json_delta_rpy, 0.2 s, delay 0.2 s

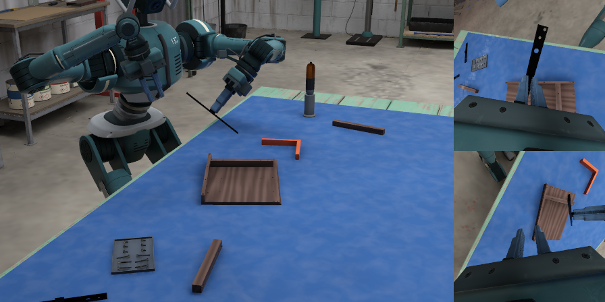R 396 -228 267, 10 30 -95, 32 89 31, 22. L 479 -76 213, -23 -65 -72, -52 71 -48, 7. Base. Camera 1747 -1204 747, -68 63 -37, 68 73 -1

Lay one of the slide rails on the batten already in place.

{"right": {"position": {"x": -9.0, "y": -35.1, "z": -2.7}, "rotation": {"roll": -5.3, "pitch": 1.8, "yaw": 0.0}}, "left": {"position": {"x": 1.6, "y": 8.5, "z": -11.1}, "rotation": {"roll": 9.0, "pitch": 8.1, "yaw": 16.6}, "grip": 0.00}}
